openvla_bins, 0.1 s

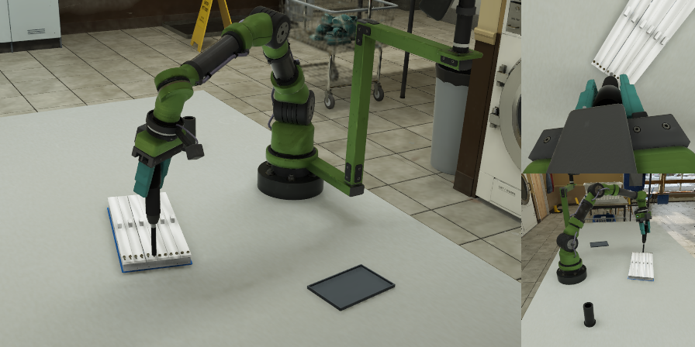R -216 22 1434, -28 81 51, 50 -33 80, 36. Camera 1538, 3 -92 -40

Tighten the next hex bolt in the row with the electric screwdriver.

128 128 128 128 128 128 0
